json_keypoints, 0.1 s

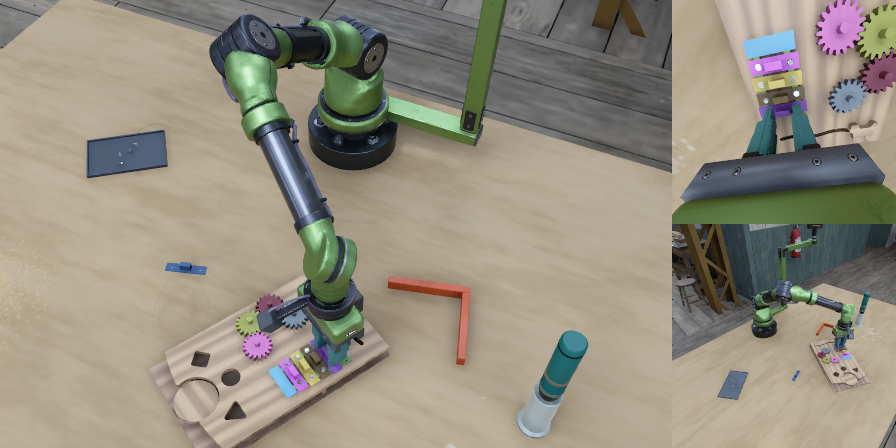R 456 166 47, 1 0 -100, -51 -86 0, 25. Camera 936 397 993, -57 -26 -78, -42 91 0
{"arm": {"points": [455.7, 166.4, 167.0, 467.6, 185.8, 47.1, 444.9, 147.2, 47.0]}}

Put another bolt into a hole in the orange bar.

{"arm": {"points": [455.4, 165.7, 176.0, 467.5, 185.1, 56.1, 444.6, 146.6, 56.0]}}
